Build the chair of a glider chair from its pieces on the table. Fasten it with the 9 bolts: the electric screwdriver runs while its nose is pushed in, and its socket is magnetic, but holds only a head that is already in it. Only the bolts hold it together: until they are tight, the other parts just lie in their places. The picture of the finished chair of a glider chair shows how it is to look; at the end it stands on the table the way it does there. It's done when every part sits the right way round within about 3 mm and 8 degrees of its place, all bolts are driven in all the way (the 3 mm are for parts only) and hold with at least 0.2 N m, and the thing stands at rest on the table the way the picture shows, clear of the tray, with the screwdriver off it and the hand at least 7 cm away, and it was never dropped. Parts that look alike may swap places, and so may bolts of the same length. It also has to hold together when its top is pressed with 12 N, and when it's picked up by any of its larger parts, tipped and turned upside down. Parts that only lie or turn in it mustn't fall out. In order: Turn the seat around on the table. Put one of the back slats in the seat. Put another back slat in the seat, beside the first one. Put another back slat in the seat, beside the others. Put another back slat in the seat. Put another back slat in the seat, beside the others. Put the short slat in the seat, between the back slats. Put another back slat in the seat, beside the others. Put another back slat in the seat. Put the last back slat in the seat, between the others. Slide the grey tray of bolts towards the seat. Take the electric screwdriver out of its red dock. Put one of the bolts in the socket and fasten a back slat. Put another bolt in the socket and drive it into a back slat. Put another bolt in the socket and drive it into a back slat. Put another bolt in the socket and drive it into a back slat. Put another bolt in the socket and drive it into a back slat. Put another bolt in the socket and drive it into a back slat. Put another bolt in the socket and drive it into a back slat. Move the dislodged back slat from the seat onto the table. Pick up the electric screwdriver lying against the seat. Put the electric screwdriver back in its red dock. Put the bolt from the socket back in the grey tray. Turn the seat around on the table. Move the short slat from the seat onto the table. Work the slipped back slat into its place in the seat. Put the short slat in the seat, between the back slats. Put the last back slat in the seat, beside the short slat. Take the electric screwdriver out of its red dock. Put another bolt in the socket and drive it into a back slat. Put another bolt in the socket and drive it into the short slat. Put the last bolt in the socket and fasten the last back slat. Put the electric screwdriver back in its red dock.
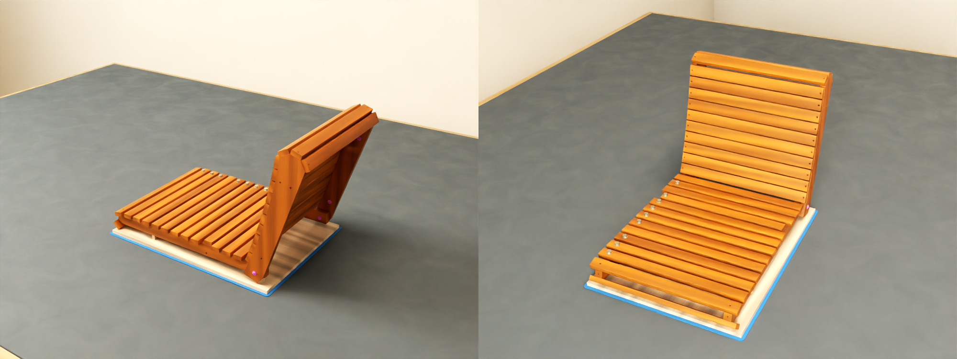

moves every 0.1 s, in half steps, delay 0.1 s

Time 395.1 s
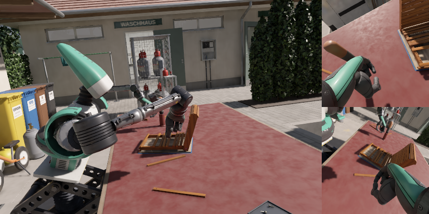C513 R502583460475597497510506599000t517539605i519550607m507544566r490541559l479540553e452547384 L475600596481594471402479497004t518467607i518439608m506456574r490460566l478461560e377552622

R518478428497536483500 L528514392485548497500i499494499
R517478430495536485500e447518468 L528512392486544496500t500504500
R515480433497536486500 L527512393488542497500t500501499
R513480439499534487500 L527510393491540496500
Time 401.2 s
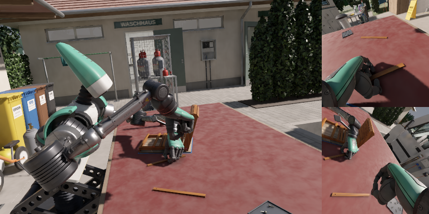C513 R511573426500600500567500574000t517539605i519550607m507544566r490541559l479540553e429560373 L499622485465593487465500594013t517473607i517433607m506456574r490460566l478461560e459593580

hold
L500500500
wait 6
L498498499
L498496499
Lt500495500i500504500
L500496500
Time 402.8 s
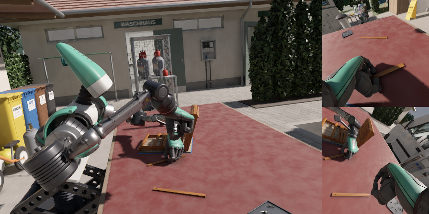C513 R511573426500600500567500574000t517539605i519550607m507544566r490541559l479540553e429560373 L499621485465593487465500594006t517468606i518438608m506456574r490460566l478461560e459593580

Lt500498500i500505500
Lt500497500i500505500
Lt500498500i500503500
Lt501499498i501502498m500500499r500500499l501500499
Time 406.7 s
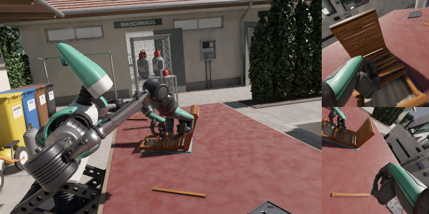C513 R511573426500600500567500574000t517539605i519550607m507544566r490541559l479540553e430560373 L492609534494594468402500518002t518466607i519443608m507456566r490459559l479460554e419578622

hold
hold
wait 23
L500504500498498499500
L499510502496496499500
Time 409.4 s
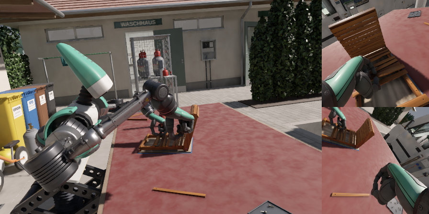C513 R511573426500600500567500574000t517539605i519550607m507544566r490541559l479540553e430560373 L492609534494595468402500518002t518466607i519443608m507456566r490459559l479460554e420578622

L499512502494496501500
L499512502
L500508500
L500508500
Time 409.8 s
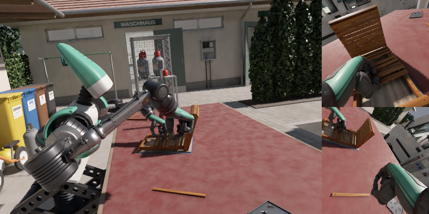C513 R511573426500600500567500574000t517539605i519550607m507544566r490541559l479540553e430560373 L492611534495594465401500516002t518466607i519443608m507456566r490459559l479460554e418578622

L500506500
hold
L498502499
L500500500503498499500t500497499
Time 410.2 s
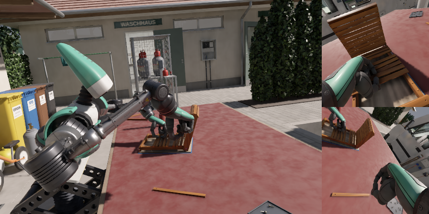C513 R511573426500600500567500574000t517539605i519550607m507544566r490541559l479540553e430560373 L492612534495594465401500516002t518466607i519443608m507456566r490459559l479460554e418579622

hold
hold
hold
Lt500496498i500504498
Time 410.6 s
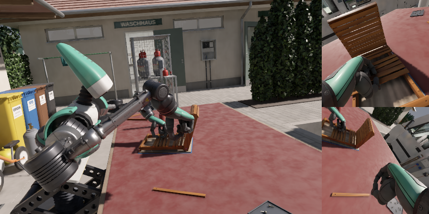C513 R511573426500600500567500574000t517539605i519550607m507544566r490541559l479540553e430560373 L492612534495594466401500515002t518467607i519443608m507456566r490459559l479460554e418579622

hold
hold
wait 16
L498498499500502500500
L498498499500504500500
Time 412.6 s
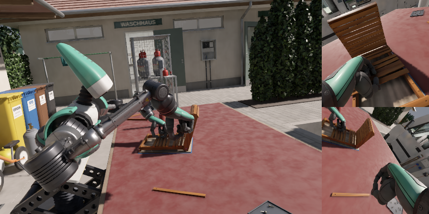C513 R511573426500600500567500574000t517539605i519550607m507544566r490541559l479540553e430560373 L492612534495594466401500515002t517467607i518443608m507456566r490459559l479460554e418579622

L498498499
L498498499500502500500
L498500499501502498500
hold
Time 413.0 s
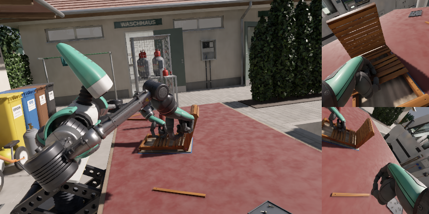C513 R511573426500600500567500574000t517539605i519550607m507544566r490541559l479540553e430560373 L492612534495594466401500517002t517467607i518443608m507456566r490459559l479460554e418579622

L500502500503500499500
hold
hold
hold
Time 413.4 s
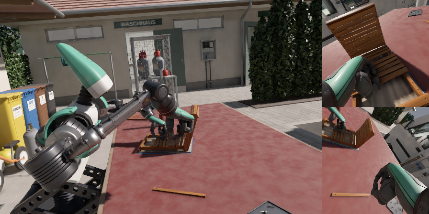C513 R511573426500600500567500574000t517539605i519550607m507544566r490541559l479540553e430560373 L492612534495595468401501517002t517467607i518443608m507456566r490459559l479460554e419579622

hold
hold
Li501504499
hold
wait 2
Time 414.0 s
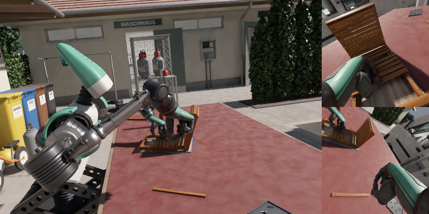C513 R511573426500600500567500574000t517539605i519550607m507544566r490541559l479540553e430560373 L492612534495595468401501517002t518467607i519443609m507456566r490459559l479460554e419579622

Li500504498
hold
hold
hold
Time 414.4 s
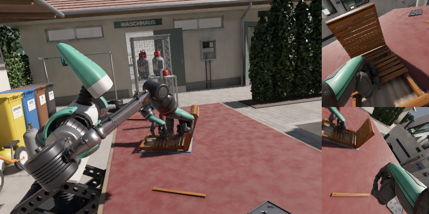C513 R511573426500600500567500574000t517539605i519550607m507544566r490541559l479540553e430560373 L492612534495595468401501517002t517467607i518443609m507456566r490459559l479460554e419579622

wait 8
Lt500498499i500502499
Lt500501500i500499500
hold
Lt500502500i500498500
Lt500503500i499495500m500500502r500500502l500500502
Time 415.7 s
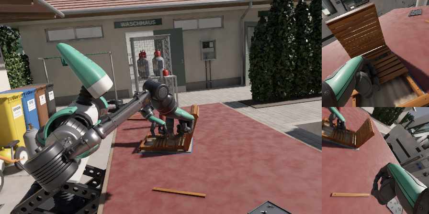C513 R511573426500600500567500574000t517539605i519550607m507544566r490541559l479540553e430560373 L492612534495595468401501517003t517468607i518443609m507456566r490459559l479460554e419579622

Lt500501499i499496499m500500505r500502503l500501503
Lt500499500m500500506r500502503l501502503
Li500499499m500500505r500501503l500501503
Lt500499500
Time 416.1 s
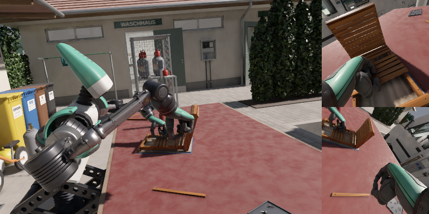C513 R511573426500600500567500574000t517539605i519550607m507544566r490541559l479540553e430560373 L492612534495595468401501517006t517468607i518438608m507457572r491461563l479461557e419579622

Lm500500502r500500502
Lr500500502l500500502
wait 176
L500494500
L500480500
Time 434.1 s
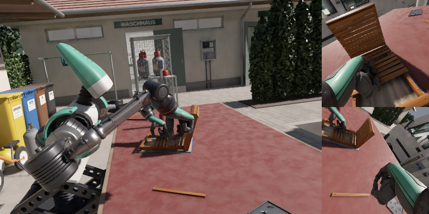C513 R511573426500600500567500574000t517539605i519550607m507544566r490541559l479540553e430560373 L492612534495595468401501517006t517468606i518438608m507457574r491460566l479461560e419579622

L497466508
L492462531500502500500
L483470558500504500500
L479486584500506500500
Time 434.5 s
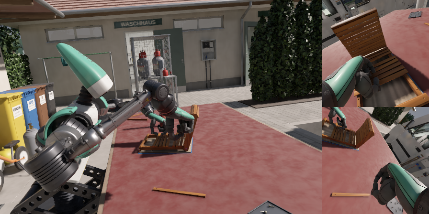C513 R511573426500600500567500574000t517539605i519550607m507544566r490541559l479540553e430560373 L491607536495595468402501518006t517468606i518438608m507457574r491460566l479461560e417577623

L474500598500506500500t500504500i500496500
L473504604499506502500t500505500
L473504604499508502500
L473504604499508502500
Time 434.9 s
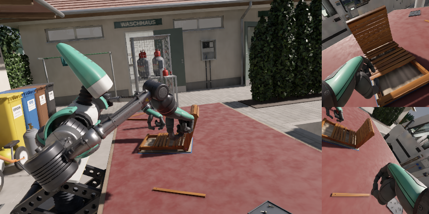C513 R511573426500600500567500574000t517539605i519550607m507544566r490541559l479540553e430560373 L486606555494595468402501521010t517471606i518435608m507457574r491460566l479461560e397566627

L473506604500506500500
L473506607498506499500
L473506607499508502500
L474506605499508502500e462490489
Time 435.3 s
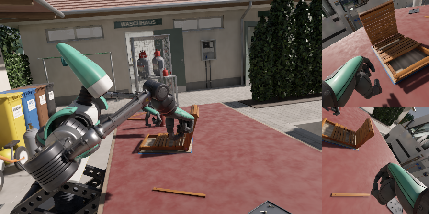C513 R511573426500600500567500574000t517539605i519550607m507544566r490541559l479540553e430560373 L481607576492594468403501526013t517473606i518434608m507457574r491460566l479461560e381555624

L475506601499508502500
L475506596500506500500
L475508589500506500500
L479506580500506500500
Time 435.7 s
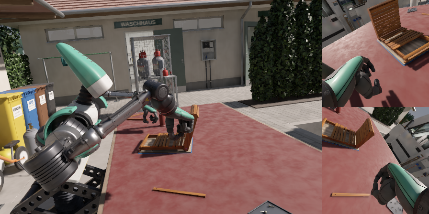C513 R511573426500600500567500574000t517539605i519550607m507544566r490541559l479540553e429560373 L476608596490594467405501530013t517473606i518434608m507457574r491460566l479461560e375553622

L481504569
L486502558501504503500
L488502547
L490502537500504500500
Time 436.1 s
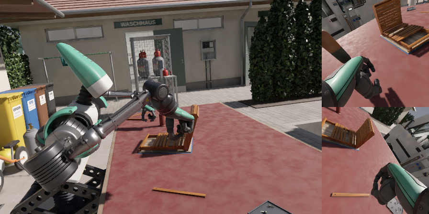C513 R511573426500600500567500574000t517539605i519550607m507544566r490541559l479540553e429560373 L472609610489594467406501533013t517473606i518434608m507457574r491460566l479461560e374553622

L491502528500502500500
hold
hold
hold
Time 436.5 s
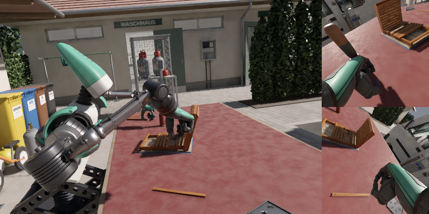C513 R511573426500600500567500574000t517539605i519550607m507544566r490541559l479540553e429560373 L470610616488594467406501535013t517473606i518434608m507457574r491460566l479461560e374554622

hold
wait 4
B500503500
B500512500
B500524500
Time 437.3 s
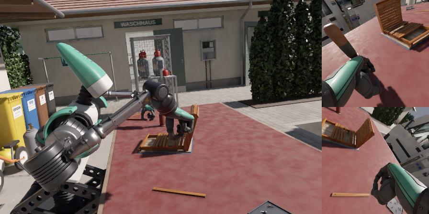C513 R511573426500600500567500574000t517539605i519550607m507544566r490541559l479540553e429560373 L470610616488594467406500535013t517473606i518434608m507457574r491460566l479461560e374554622

B500536500
B500547500
B500555500
B500561500
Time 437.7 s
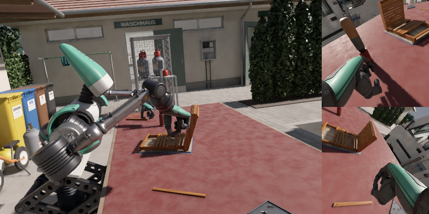C513 R510573439500600500567500574000t517539605i519550607m507544566r490541559l479540553e428560386 L469609629488594467406500535013t517473606i518434608m507457574r491460566l479461560e373554635

B500564501
B500565501
B499562501
B499557500
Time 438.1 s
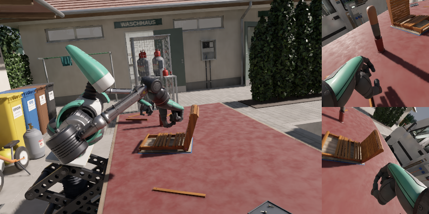C513 R506573464500600500567500574000t517539605i519550607m507544566r490541559l479540553e425560411 L465610654488594467406500535013t517473606i518434608m507457574r491460566l479461560e369554660

B500549500
B500539500
B500528500
B500515500
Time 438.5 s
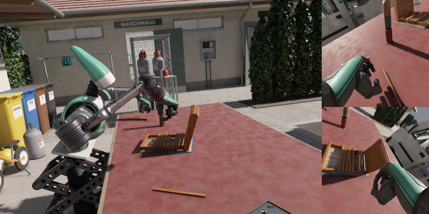C513 R503573486500600500567500574000t517539605i519550607m507544566r490541559l479540553e421560433 L462610676488594467406500535013t517473606i518434608m507457574r491460566l479461560e366554682

hold
hold
hold
L499500502
